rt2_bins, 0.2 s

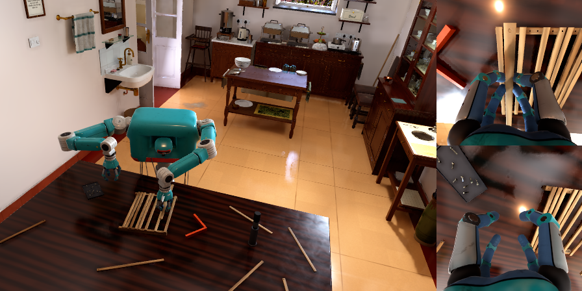R 351 -269 930, 0 1 -100, 71 70 1, 50, tips 0 -32 123, 31 0 123, 0 31 123, -31 0 123. L 551 47 876, 1 -2 -100, 61 -79 2, 16, tips 0 15 122, 15 0 122, 0 -15 122, -15 0 122. Base. Camera 1946 164 2069, -87 9 -49, 5 100 8

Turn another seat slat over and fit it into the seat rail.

0 128 128 128 128 128 128 154 128 128 128 128 128 128 128 128 128 128 128 128 128 129 112 129 125 128 250 128 132 130 133 129 131 128 123 131 123 128 131 128 128 128
